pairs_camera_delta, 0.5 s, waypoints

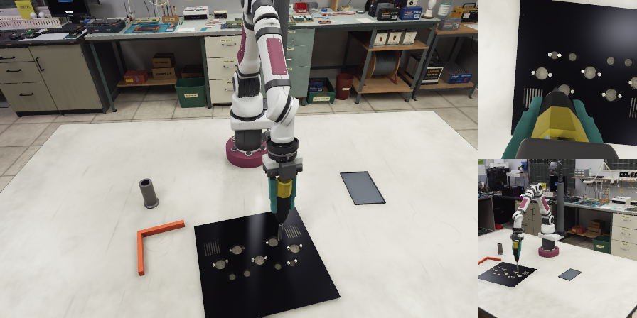R 105 113 697, 7 88 47, -97 16 -15, 33. Camera 675, -3 -78 -62

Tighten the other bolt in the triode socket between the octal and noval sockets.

position x=-1 y=+1 z=+5 rotation rx=+0.4 ry=+0.0 rz=+0.0 grip=-33
